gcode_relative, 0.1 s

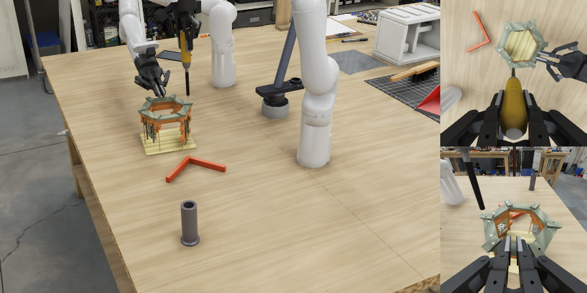R 422 -48 152, -3 91 -42, 100 3 0, 8. L 356 38 334, -1 0 -100, 28 -96 0, 30. Camera 864 1395 827, -36 -78 -51, -91 42 0

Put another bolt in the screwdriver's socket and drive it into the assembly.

T1 G91 G1 X0.0 Y0.0 Z0.0 A0.0 B0.0 C0.0 S9.0
T2 G91 G1 X0.7 Y0.2 Z-1.4 A0.0 B0.0 C0.0 S0.0
